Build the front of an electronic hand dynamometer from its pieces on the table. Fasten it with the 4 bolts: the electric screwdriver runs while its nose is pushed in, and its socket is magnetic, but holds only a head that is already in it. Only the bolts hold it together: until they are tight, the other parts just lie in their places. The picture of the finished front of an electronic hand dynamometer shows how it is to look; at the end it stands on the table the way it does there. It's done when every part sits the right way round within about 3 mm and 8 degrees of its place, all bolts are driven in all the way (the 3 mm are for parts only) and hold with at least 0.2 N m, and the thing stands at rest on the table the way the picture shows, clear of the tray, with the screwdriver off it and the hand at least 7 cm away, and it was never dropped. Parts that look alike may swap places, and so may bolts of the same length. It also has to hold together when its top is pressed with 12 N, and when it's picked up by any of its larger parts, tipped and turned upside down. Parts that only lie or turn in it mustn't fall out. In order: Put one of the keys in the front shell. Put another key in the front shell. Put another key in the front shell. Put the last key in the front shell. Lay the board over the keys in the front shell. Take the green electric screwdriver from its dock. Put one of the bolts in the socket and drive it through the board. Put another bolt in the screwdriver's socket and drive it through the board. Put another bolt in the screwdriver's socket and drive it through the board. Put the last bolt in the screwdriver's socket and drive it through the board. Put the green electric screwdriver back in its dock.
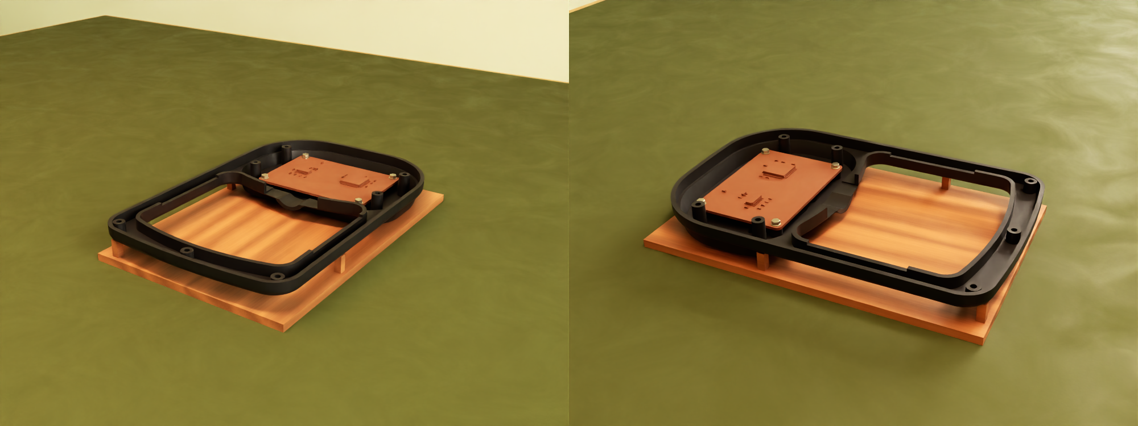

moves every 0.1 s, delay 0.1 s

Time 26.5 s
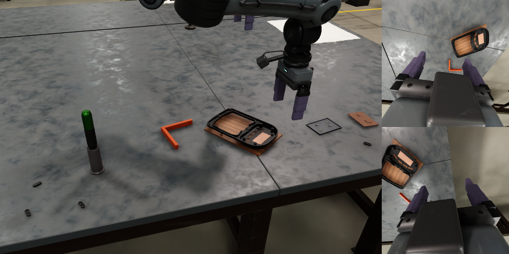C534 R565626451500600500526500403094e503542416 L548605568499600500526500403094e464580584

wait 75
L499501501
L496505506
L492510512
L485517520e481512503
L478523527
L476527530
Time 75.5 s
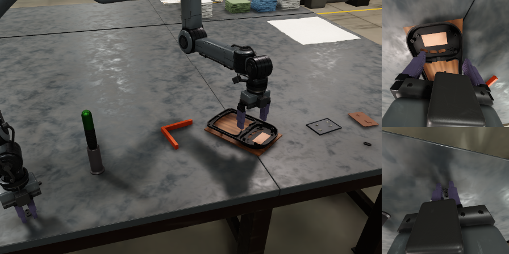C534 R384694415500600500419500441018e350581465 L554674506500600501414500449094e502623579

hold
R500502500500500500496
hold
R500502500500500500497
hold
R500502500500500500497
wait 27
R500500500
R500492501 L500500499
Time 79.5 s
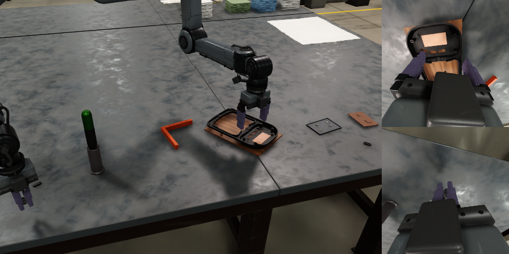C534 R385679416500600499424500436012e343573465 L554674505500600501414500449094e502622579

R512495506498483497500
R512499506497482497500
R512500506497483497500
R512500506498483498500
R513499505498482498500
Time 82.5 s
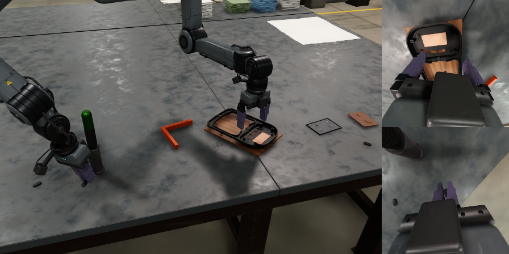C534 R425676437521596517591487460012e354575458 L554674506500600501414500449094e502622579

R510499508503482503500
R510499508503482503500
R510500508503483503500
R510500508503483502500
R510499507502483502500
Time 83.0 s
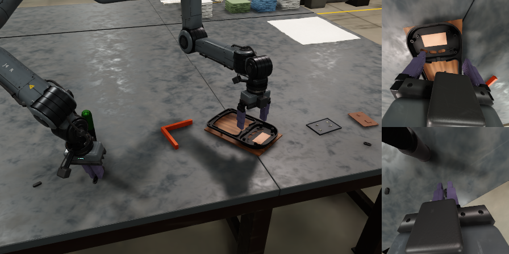C534 R431676441509596528599493492012e367577453 L554674505500600501414500449094e502622579

R509499506502482503500e526497490
R509500507503482503500
R509499506503483503500e529493490
R509499507502483503500e530490490
R509499506502482503500e531490492
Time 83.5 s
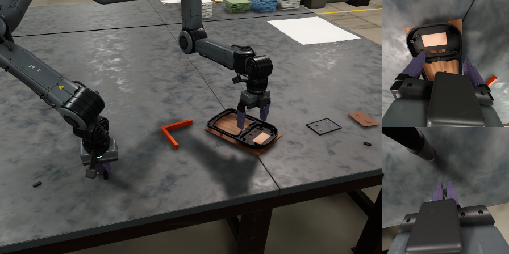C534 R436675445494594532597497525012e382574448 L554674505500600501414500449094e502623579

R510499506503482503500e532491494
R511499506503483502500e533491495
R510499506502483502500e532490497
R509500506502482503500e534491499
R510500506502482503500e535492501
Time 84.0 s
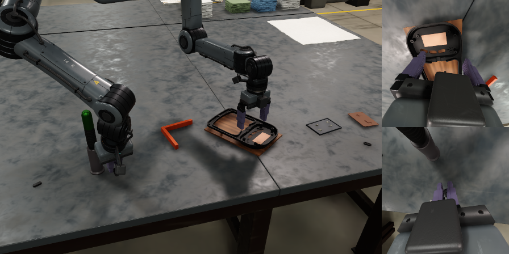C534 R441675448478592532583500556012e400569445 L554674505500600501414500449094e502623579

R510499506502483503500e534491502
R509499505503483503500e533490503
R508499505503484502500e530492505
R507499504501488502500 L500499500
R504499502501493501500e515495503
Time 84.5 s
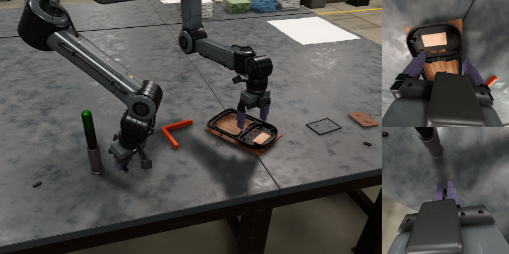C534 R446674450465590528563500578012e416565447 L554674505500600501414500449094e502622579

hold
R500499500500499500500
hold
hold
hold
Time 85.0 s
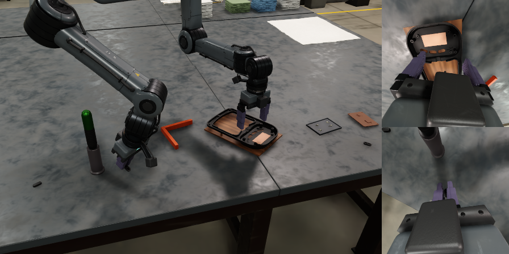C534 R446674451464589527560500580012e418564447 L554674506500600501414500449094e502623579

B500500503
B501501510
B502502520
B503503529
R501500500 B504504538
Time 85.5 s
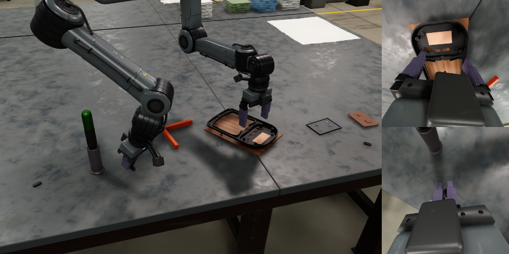C534 R454674451463589525556500583012e426564446 L558674512500600501417500444094e502623582

B505505546
B505506553
B506506560
B506507566
B507507571
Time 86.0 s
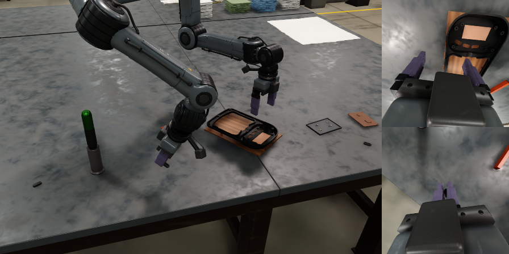C534 R481674455458589517537500593012e455565444 L571674537499600501431500428094e501623594

B507508574
B507508577
B507508579
B508508580
B508509580
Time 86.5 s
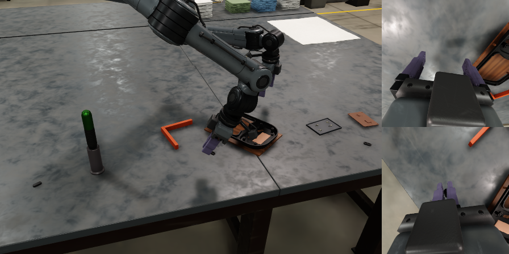C534 R518674471455589504508500600012e496565453 L579674575499600500455500411094e495623609

B507509578
B507508575
B507507571
B506507567
B506506561
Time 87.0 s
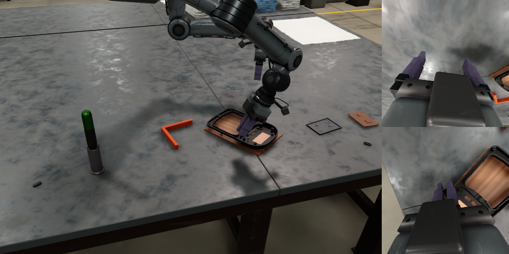C534 R546674496456589491480500598012e531565472 L576674613499600500482500402094e486623622

B505505554
B504505547
B504504539
B503503531
B502502522
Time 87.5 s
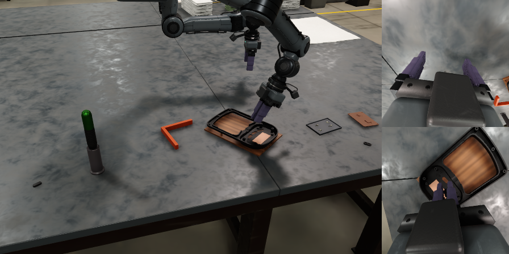C534 R560674514458589484463500593012e548565488 L569674635499600500499500400094e479623628

B501501512
hold
hold
hold
hold
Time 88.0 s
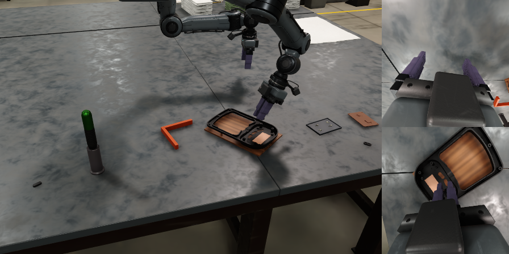C534 R561674516459589483461500592012e550564490 L568674637499600500501500400094e478623629

hold
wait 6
R500501500
R500507501
R500513501
R500516501
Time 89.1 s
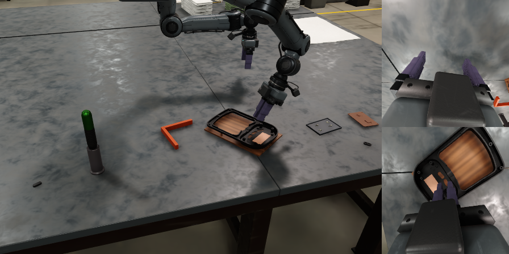C534 R561677517458589483461500592012e550567492 L568674637499600500501500400094e478623629

R500515500
hold
R501502500
hold
hold
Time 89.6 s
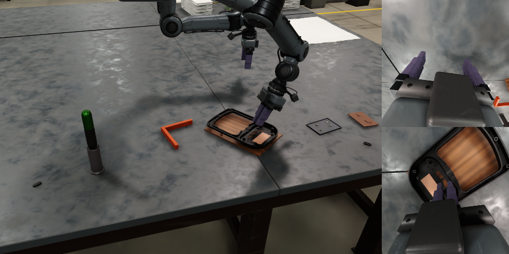C534 R561681517459589483461500592012e549569494 L568674637499600500501500400094e478623629

hold
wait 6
R499503500
R499508501
R498510501
R498510500
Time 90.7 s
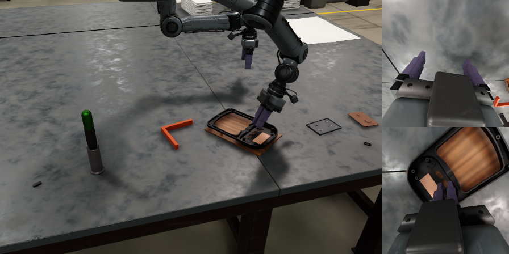C534 R561684517459589483461500592012e548571496 L567674637499600500501500400094e478623629

R500508500
R501505500
R500504501
R500504500
R500503500
